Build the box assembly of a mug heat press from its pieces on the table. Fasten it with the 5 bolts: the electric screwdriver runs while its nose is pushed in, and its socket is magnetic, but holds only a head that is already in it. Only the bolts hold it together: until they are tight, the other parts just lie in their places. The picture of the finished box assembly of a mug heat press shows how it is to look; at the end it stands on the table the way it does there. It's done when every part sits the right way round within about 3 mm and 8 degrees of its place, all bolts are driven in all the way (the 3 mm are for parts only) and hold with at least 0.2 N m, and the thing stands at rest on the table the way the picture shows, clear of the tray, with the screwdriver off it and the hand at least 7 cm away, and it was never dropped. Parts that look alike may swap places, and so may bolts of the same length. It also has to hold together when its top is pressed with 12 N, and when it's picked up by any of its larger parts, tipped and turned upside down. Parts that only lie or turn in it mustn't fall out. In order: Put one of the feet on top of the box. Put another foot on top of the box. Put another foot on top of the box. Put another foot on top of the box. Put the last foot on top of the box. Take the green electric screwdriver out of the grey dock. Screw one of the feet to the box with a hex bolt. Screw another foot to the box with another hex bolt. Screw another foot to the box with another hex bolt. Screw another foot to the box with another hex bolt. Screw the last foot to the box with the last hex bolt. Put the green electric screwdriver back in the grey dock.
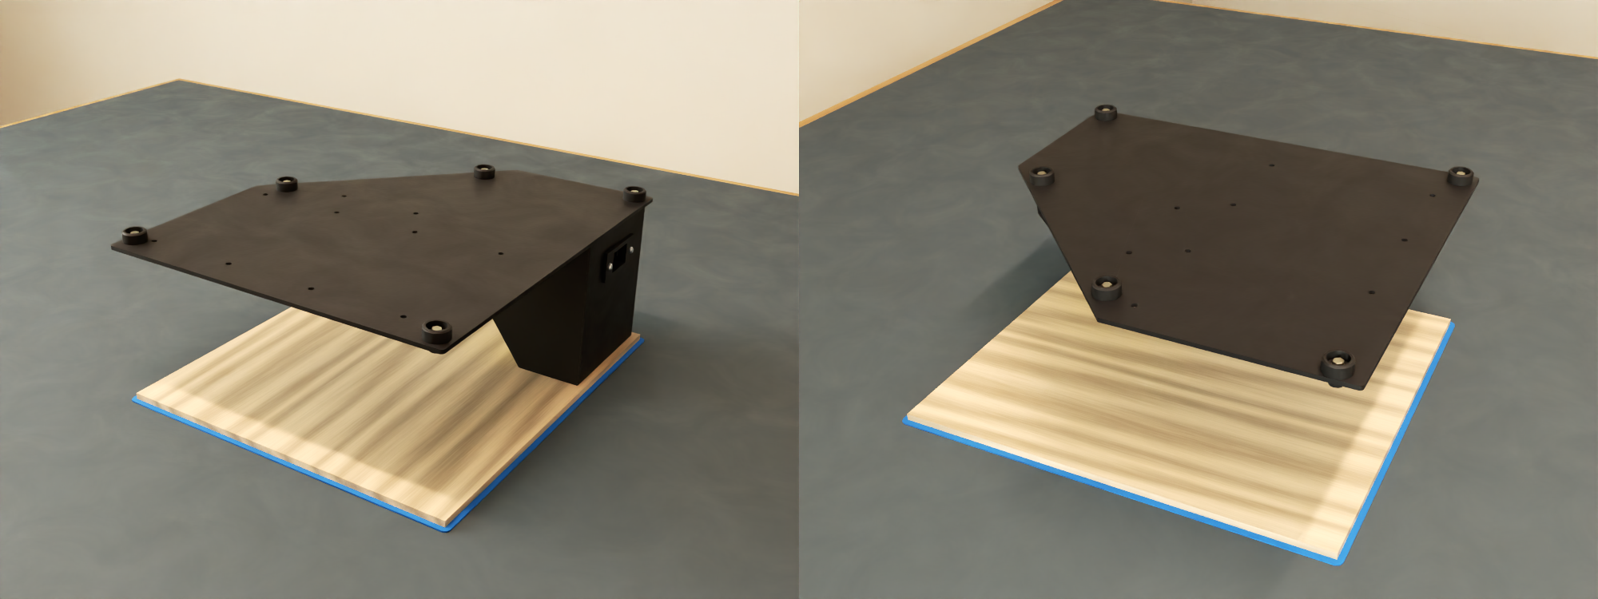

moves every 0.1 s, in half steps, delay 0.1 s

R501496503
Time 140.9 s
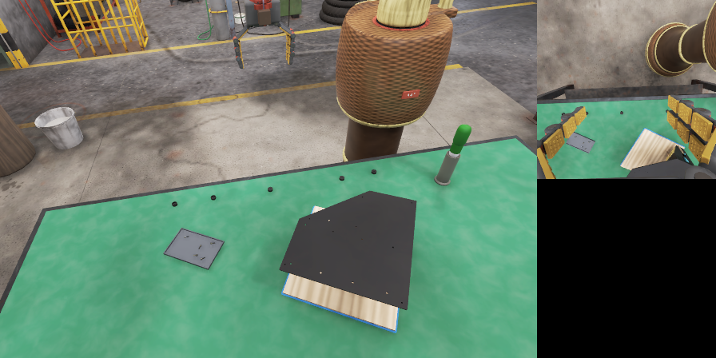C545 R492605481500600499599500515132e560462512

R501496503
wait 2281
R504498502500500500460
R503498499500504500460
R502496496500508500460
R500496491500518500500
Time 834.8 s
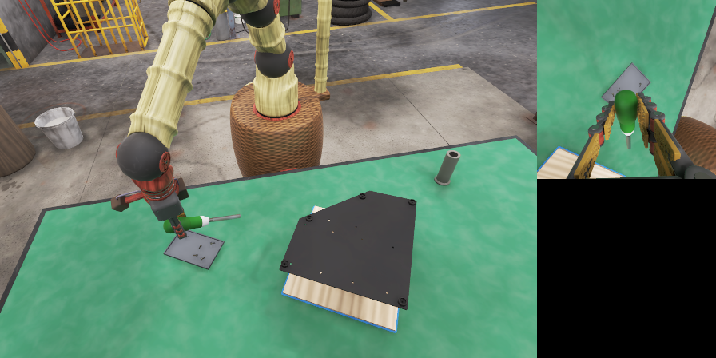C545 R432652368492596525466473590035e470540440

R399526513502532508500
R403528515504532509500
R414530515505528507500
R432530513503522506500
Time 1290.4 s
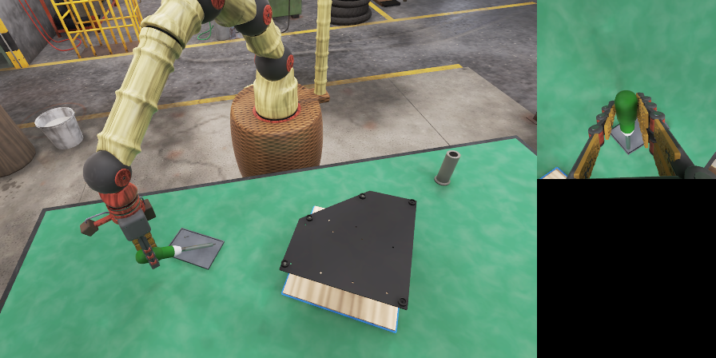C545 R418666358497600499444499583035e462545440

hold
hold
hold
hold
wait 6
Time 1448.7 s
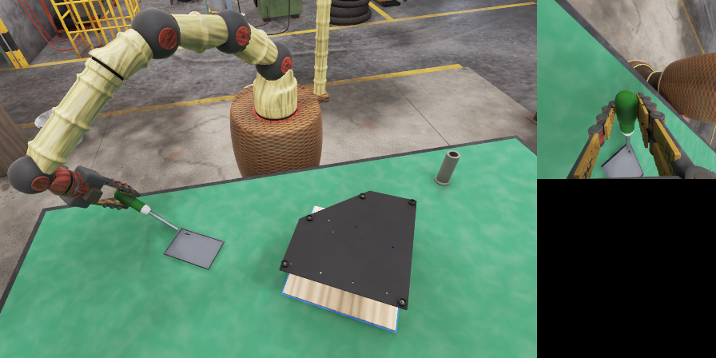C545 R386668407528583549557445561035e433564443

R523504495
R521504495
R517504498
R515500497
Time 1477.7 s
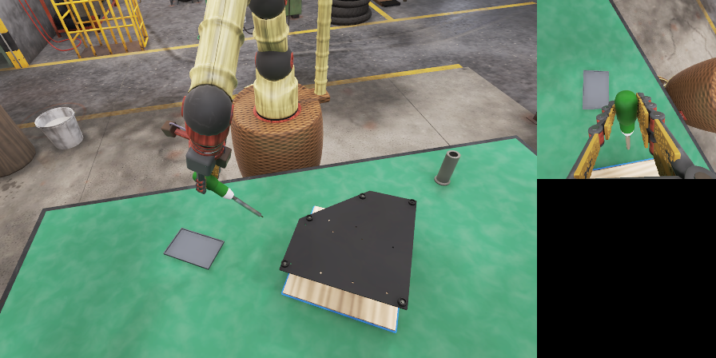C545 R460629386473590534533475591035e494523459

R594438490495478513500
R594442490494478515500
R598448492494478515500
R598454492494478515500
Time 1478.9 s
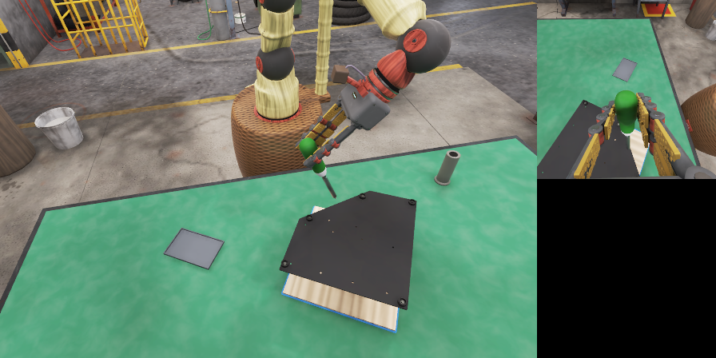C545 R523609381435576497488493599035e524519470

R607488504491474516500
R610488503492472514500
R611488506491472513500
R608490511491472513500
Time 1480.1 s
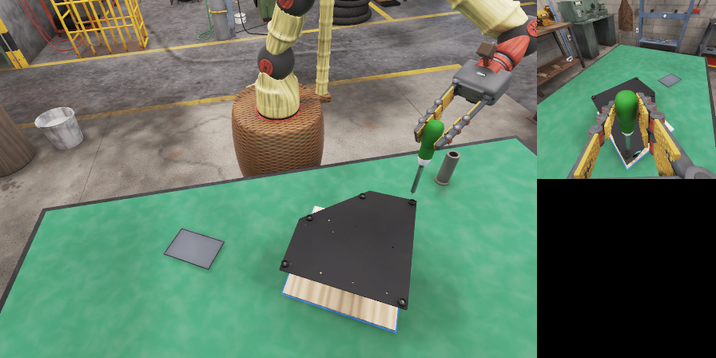C545 R586607387430549448440499580035e554530477

R504516502
R499512502
R498504504
R495500504
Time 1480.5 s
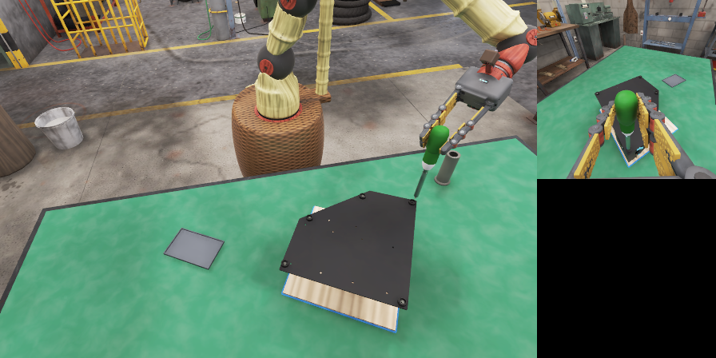C545 R587611387430548447439499579035e555531476

hold
R497496501
hold
hold
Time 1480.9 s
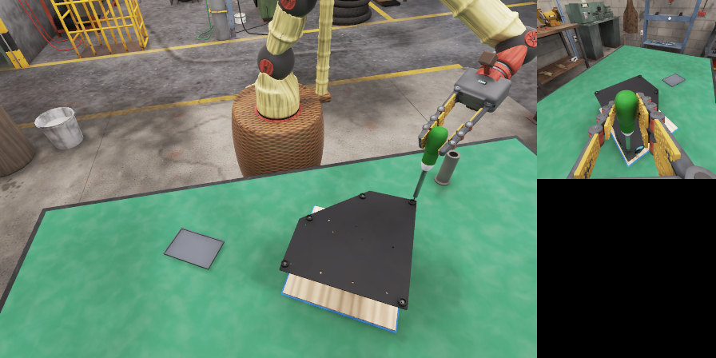C545 R587612387430548447439499579035e555531476

hold
hold
hold
hold
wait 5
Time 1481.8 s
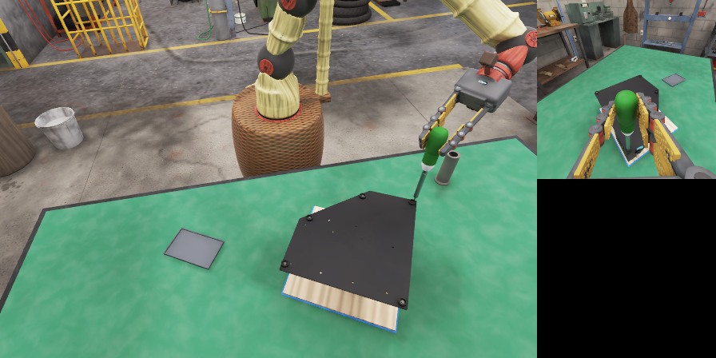C545 R587612387430548447439499579035e555531476

hold
hold
hold
hold
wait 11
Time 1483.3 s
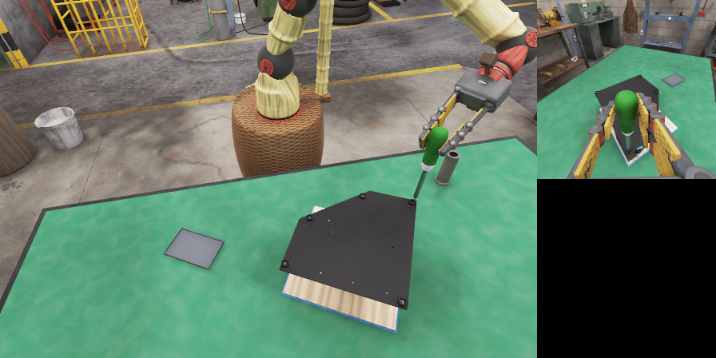C545 R587612387430548447439499579035e555531476

hold
hold
hold
hold
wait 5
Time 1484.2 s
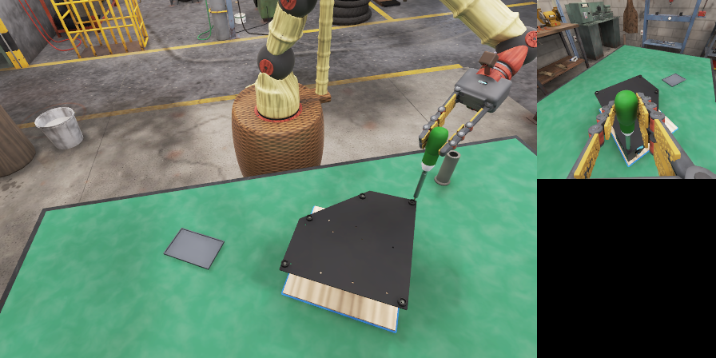C545 R587612387430548447439499579035e555531476

hold
hold
hold
hold
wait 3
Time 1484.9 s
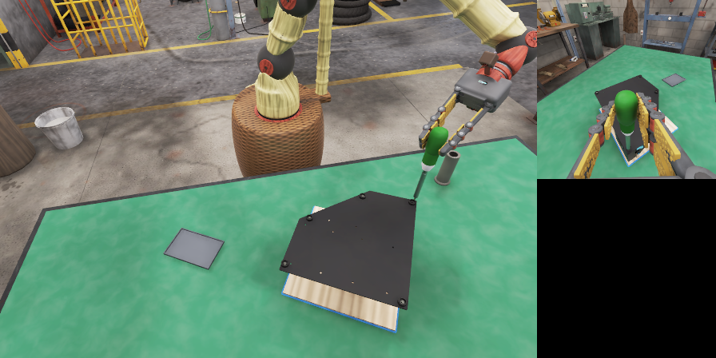C545 R587612387430548447439499579035e555531476

hold
hold
hold
hold
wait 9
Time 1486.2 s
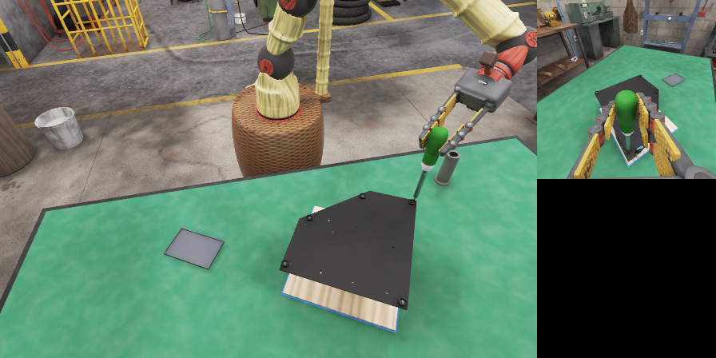C545 R587612387430548447439499579035e555531476

hold
hold
hold
hold
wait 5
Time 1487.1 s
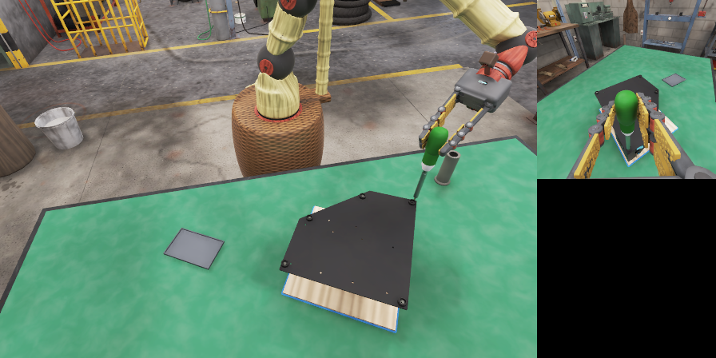C545 R587612387430548447439499579035e555531476

hold
hold
hold
hold
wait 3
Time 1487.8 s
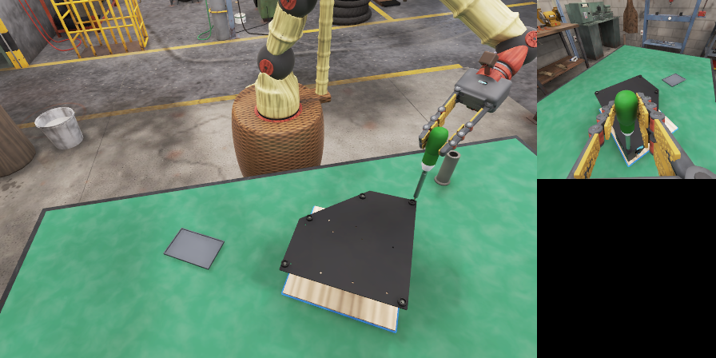C545 R587612387430548447439499579035e555531476

hold
hold
hold
hold
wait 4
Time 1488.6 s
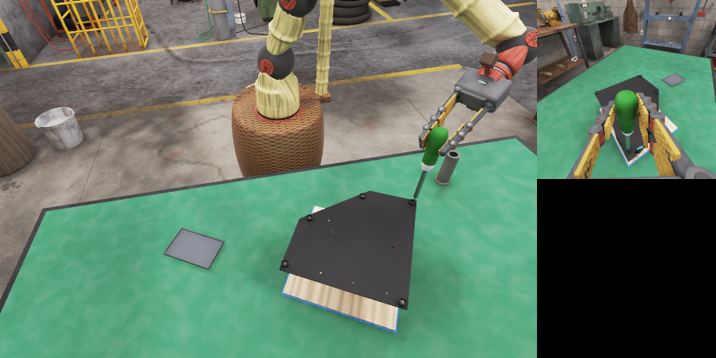C545 R587612387430548447439499579035e555531476

hold
hold
hold
hold
hold
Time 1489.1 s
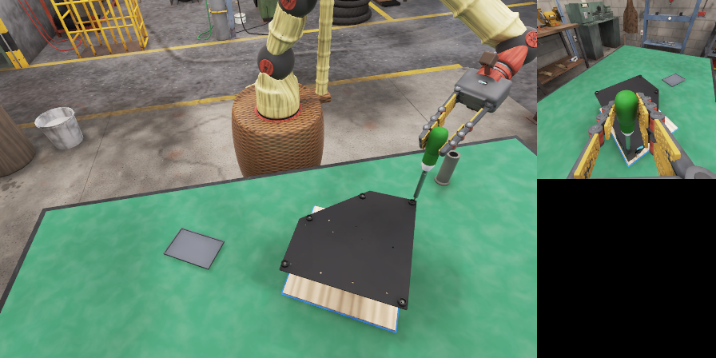C545 R587612387430548447439499579035e555531476

hold
hold
hold
hold
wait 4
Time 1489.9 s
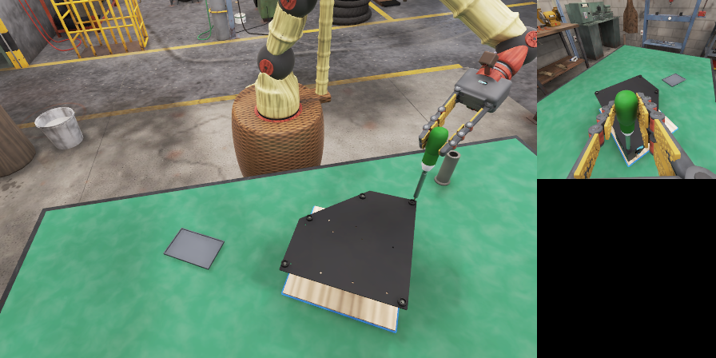C545 R587612387430548447439499579035e555531476

hold
hold
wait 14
R496496503
R493498501
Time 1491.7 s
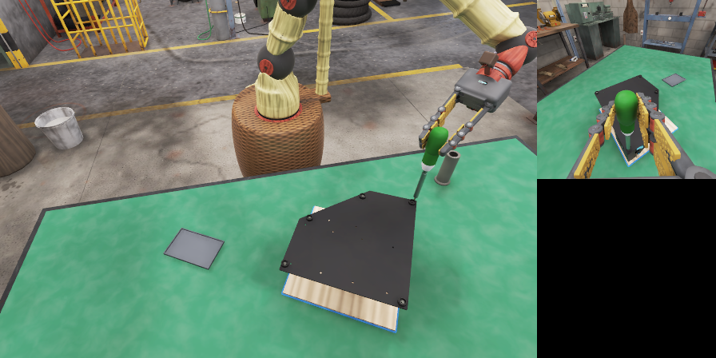C545 R587612387430548447439499579035e555531476

R491500500
R491502500
R496502500
R499502502
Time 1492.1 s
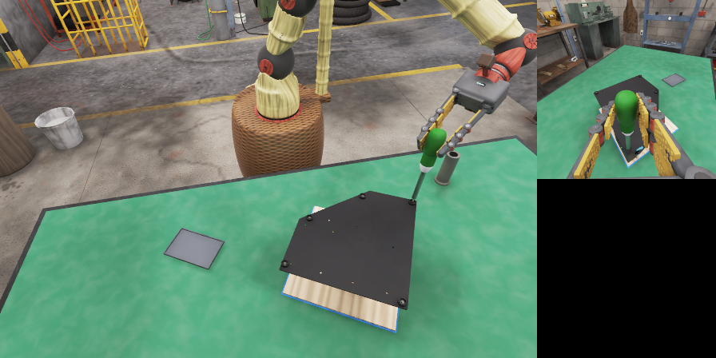C545 R586613386430548447439499579035e555531476

hold
R498500504
hold
R496500503
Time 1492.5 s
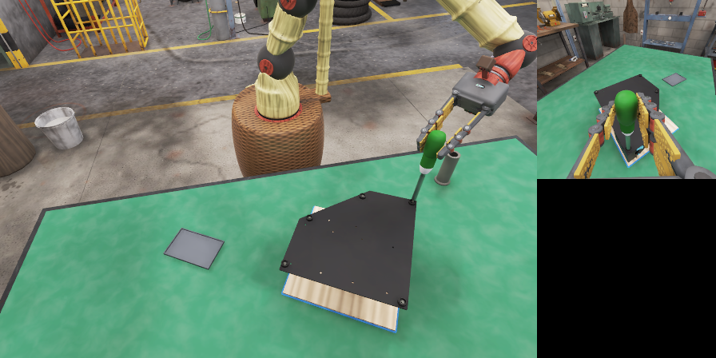C545 R586614386430548447439499579035e555532476

hold
hold
hold
hold
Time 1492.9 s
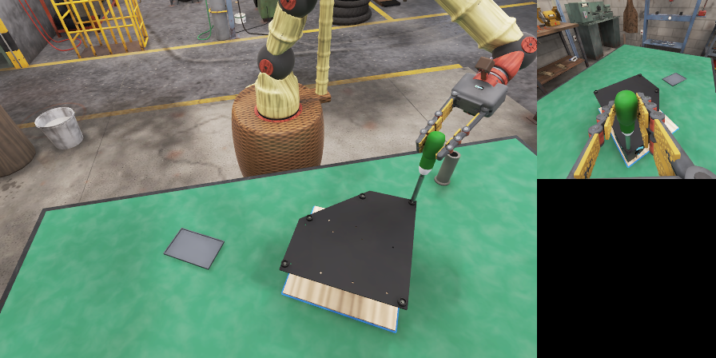C545 R586614386430548447439499579035e556532476

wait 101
R497498501
hold
R496500503
hold
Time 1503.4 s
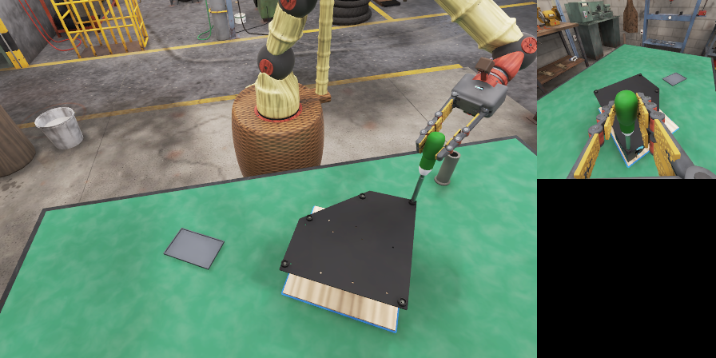C545 R586615386430548447439499579035e556532475

R498500504
hold
R499500502
hold
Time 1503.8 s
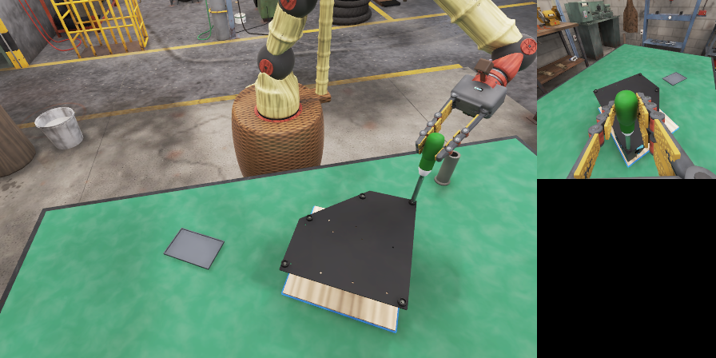C545 R586615387430548447439499579035e556532475

hold
hold
hold
hold
R496498503
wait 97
R495498502
R494498503
hold
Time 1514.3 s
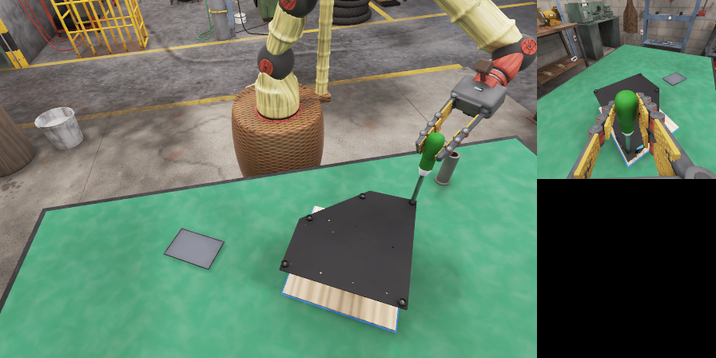C545 R586615387430548447439499579035e556532475

hold
hold
hold
R499496502
hold
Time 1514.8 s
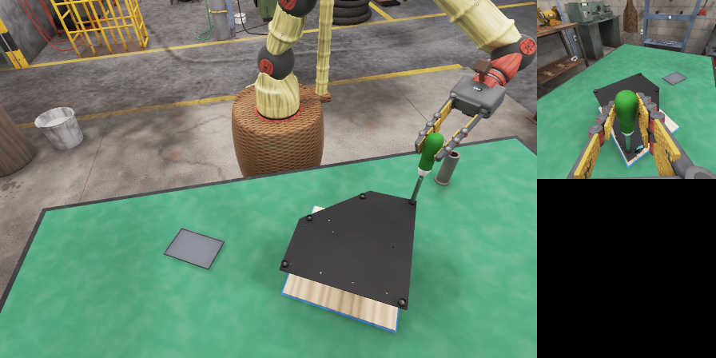C545 R586615387430548447439499579035e556532475

R499498502
hold
hold
hold
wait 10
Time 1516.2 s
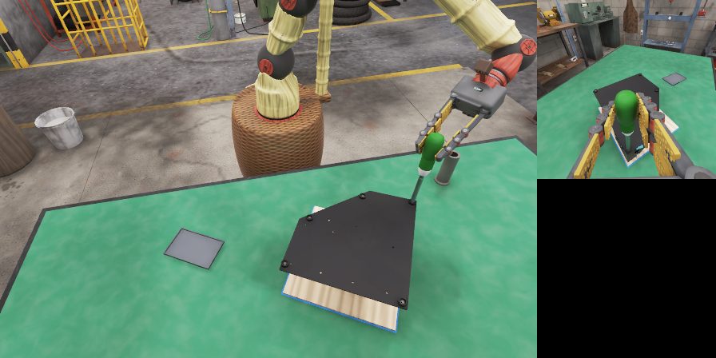C545 R586615387430548447439499579035e556532475

hold
hold
hold
hold
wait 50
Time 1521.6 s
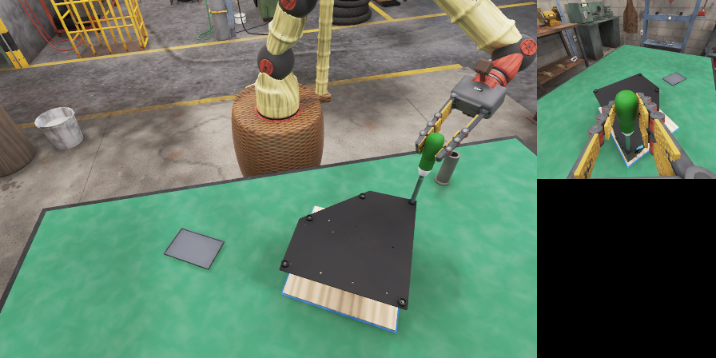C545 R586615387430548447439499579035e556532475

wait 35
R497500501
R497502501
R497504501
R496504503
R497506501
hold
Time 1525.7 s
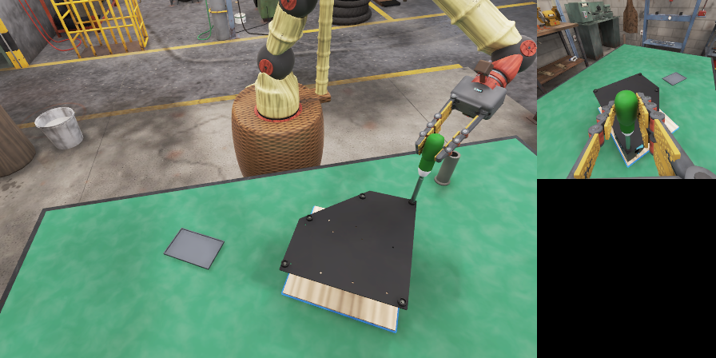C545 R586616387430548447439499579035e556533475

R497504501
hold
hold
hold
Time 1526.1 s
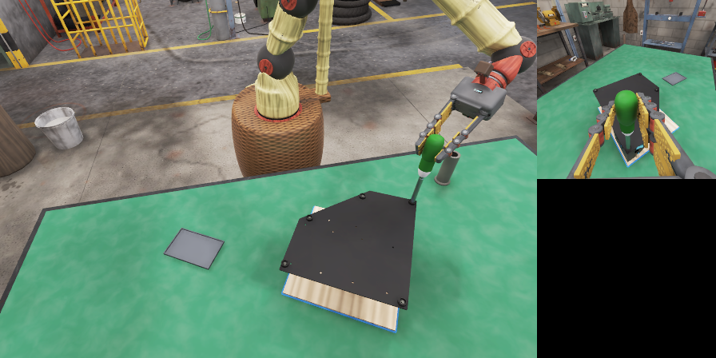C545 R586616387430548447439499579035e557533475

hold
R496504503
hold
hold
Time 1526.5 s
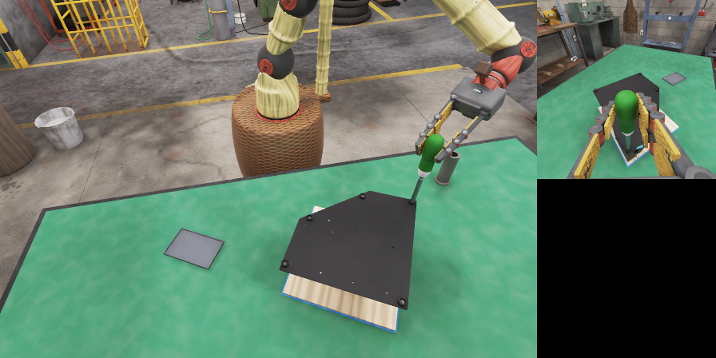C545 R586617387430548447439499579035e557533475

hold
hold
hold
hold
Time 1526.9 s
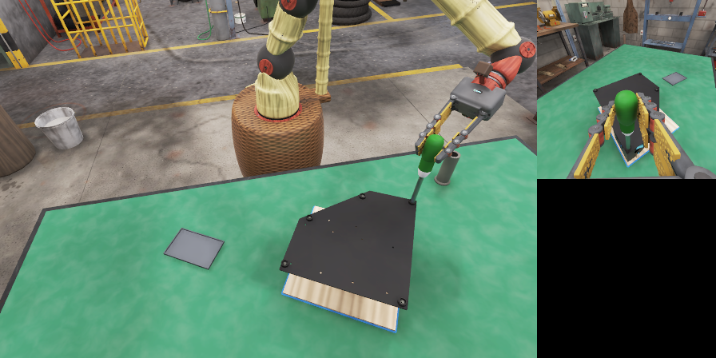C545 R586617387430548447439499579035e557533475

hold
hold
R496504503
hold
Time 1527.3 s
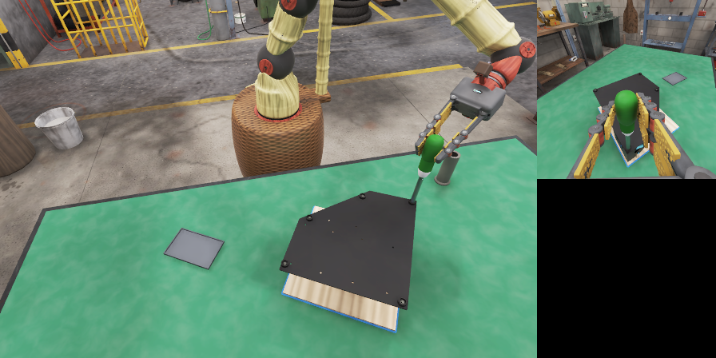C545 R586617387430548447439499579035e557533475

hold
hold
hold
hold
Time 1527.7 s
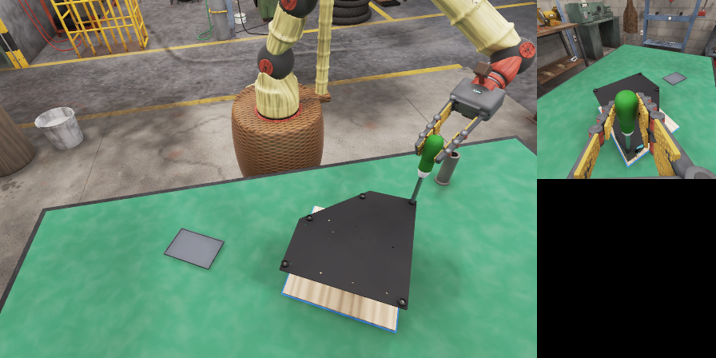C545 R586617387430548447439499579035e557533475

hold
hold
R495504502
hold
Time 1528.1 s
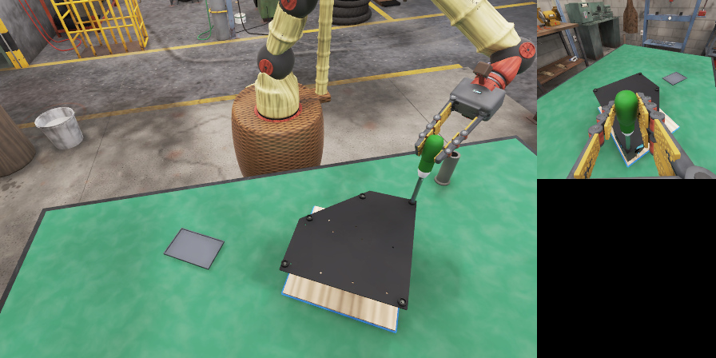C545 R586617387430548447439499579035e557533475

hold
R497504501
hold
hold
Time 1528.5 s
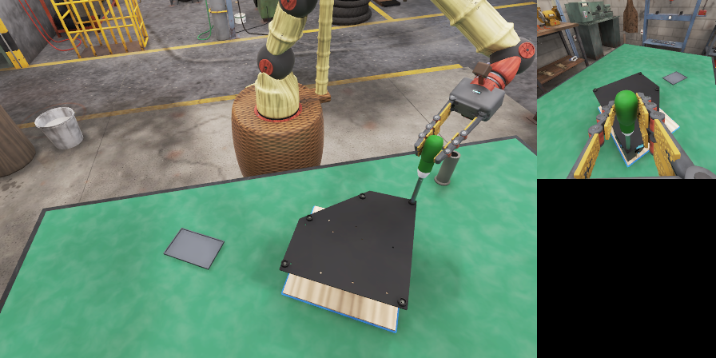C545 R586617387430548447439499579035e557533475

hold
hold
hold
hold
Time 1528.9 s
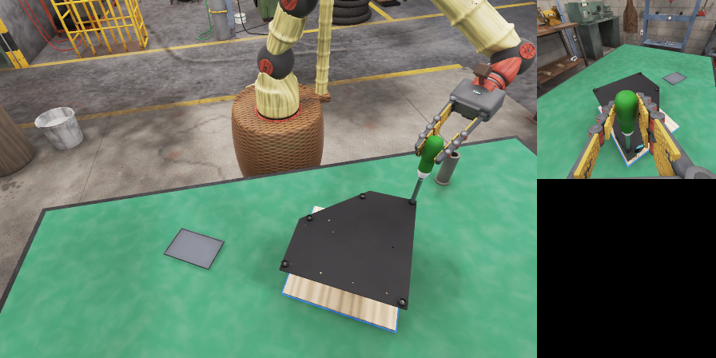C545 R586617387430548447439499579035e557533475

hold
hold
hold
hold
